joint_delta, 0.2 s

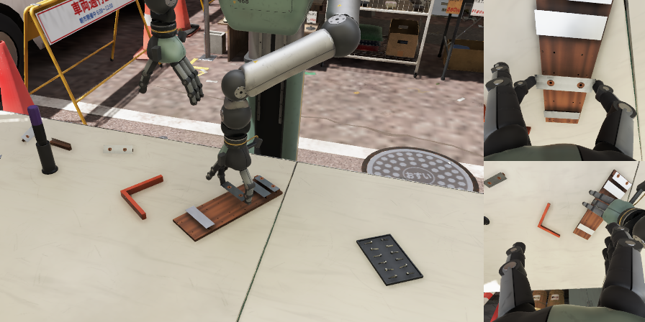R joints 113 21 -107 86 -83 22 63, 576 -117 319, 0 0 -100, 0 100 0, 126, tips 0 -75 145, 23 74 147, 0 74 147, -23 74 147. L joints 80 11 -103 68 -72 -4 24, 578 56 52, 0 -2 -100, 54 84 -2, 91, tips 0 56 145, 23 -89 140, 0 -53 147, -23 -89 140. Torso joints 765. Base. Camera 1525 360 808, -80 -24 -56, -29 96 1

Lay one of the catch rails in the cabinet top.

L489497495489512496492485t500489501i500499500m500518500r500499500 B500500500
